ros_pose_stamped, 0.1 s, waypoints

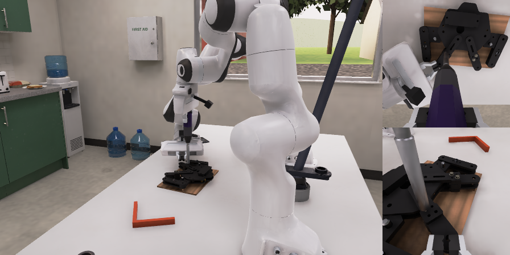R 492 -100 51, -32 87 -37, 94 34 0, 5. L 449 -62 250, 1 0 -100, 0 100 0, 34. Camera 17 1080 545, 33 -91 -26, -94 -34 -1
right_pose: {position: {x: 0.4924, y: -0.1001, z: 0.0508}, orientation: {x: -0.475, y: -0.679, z: -0.322, w: 0.458}}
right_gripper: {position: 0.0048}
left_pose: {position: {x: 0.4488, y: -0.0625, z: 0.2498}, orientation: {x: -0.001, y: 1.000, z: -0.001, w: 0.003}}
left_gripper: {position: 0.0336}

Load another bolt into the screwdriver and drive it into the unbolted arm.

right_pose: {position: {x: 0.4924, y: -0.1000, z: 0.0509}, orientation: {x: -0.476, y: -0.679, z: -0.322, w: 0.457}}
right_gripper: {position: 0.0074}
left_pose: {position: {x: 0.4487, y: -0.0630, z: 0.2486}, orientation: {x: -0.008, y: 1.000, z: -0.001, w: 0.002}}
left_gripper: {position: 0.0239}
